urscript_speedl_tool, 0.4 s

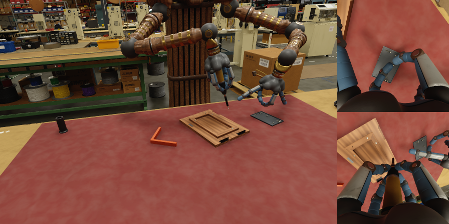R 264 374 1016, 29 96 -1, 73 -22 -65, 24, tips 0 -22 178, 24 -3 178, 4 21 177, -20 3 178. L 510 510 1084, -23 95 19, -11 -22 97, 5, tips 0 13 163, 146 0 157, 0 -12 163, -146 0 157. Base. Camera 589, -2 44 90, 100 5 0

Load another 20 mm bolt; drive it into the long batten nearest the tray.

speedl(in_tool([-0.068, 0.135, 0.077, 0.49, -0.33, -0.16]), a=5) # right
rq_move(243) # right
set_thumb([0.000, 0.000, 0.000]) # right
set_index([0.000, 0.000, 0.000]) # right
set_middle([0.000, 0.000, 0.000]) # right
set_ring([0.000, 0.000, -0.003]) # right
speedl(in_tool([-0.086, -0.066, 0.046, 0.50, -0.39, -0.40]), a=5) # left
rq_move(248) # left
set_thumb([0.000, 0.000, 0.000]) # left
set_index([0.000, 0.000, 0.000]) # left
set_middle([0.000, 0.000, 0.000]) # left
set_ring([0.000, 0.000, 0.000]) # left
set_base([0.000, 0.000, 0.000])
